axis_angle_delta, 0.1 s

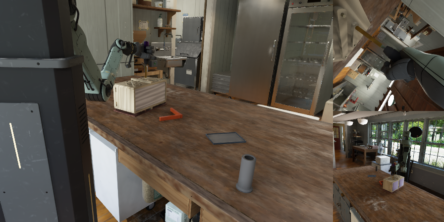R 775 -303 314, 9 -99 -8, 99 10 -6, 0, tips 44 76 123, 27 50 77, 6 48 77, -13 45 71. Base. Camera -622 -312 425, 95 -3 -32, -3 -100 2

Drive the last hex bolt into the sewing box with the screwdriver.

position: 0.1 -0.1 -0.5; rotation: -0.93 0.31 -0.19 0.8; thumb: -0.1 0.2 -0.1; index: 0.1 0.7 -0.6; middle: 0.0 0.3 -0.3; ring: 0.0 0.1 -0.2
